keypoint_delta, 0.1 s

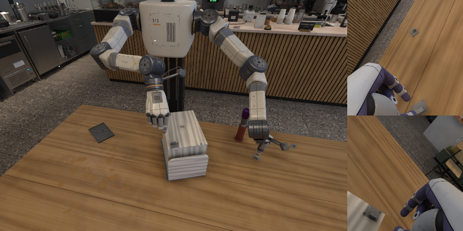R -37 430 477, 3 100 -4, 17 -4 -98, 8, tips 14 31 124, 15 63 126, 6 44 74, -10 40 66, -21 39 60. L 416 650 545, 0 100 0, -77 0 -64, 7, tips 15 -31 124, 15 -63 126, 6 -44 74, -10 -40 66, -21 -39 59. Base. Camera 712, 0 62 79, 100 0 0

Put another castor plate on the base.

R500500500t500500500i500500500m500500499r500500499l500500500 L498517501504500503497500497t500499500i500501500m500501500r500500500l500500500 B500500500
